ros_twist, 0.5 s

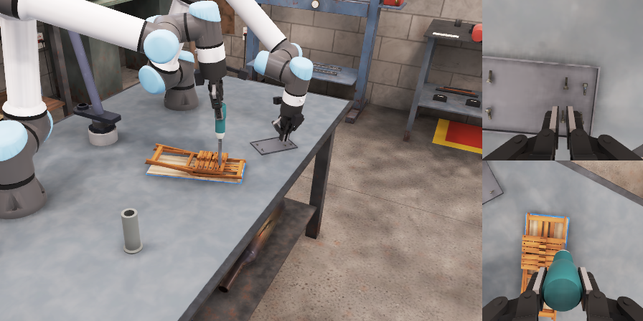R 497 -29 247, 12 7 -99, 43 -90 -1, 34. L 591 289 44, -17 11 -98, 55 84 0, 8. Camera 1077 -1069 772, -38 78 -51, 89 45 3

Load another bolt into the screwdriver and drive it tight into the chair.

right_twist: {linear: {x: 0.000, y: 0.000, z: 0.000}, angular: {x: 0.00, y: 0.00, z: 0.00}}
right_gripper: {position: 0.000}
left_twist: {linear: {x: 0.000, y: 0.000, z: -0.012}, angular: {x: 0.00, y: 0.00, z: 0.00}}
left_gripper: {position: 0.009}
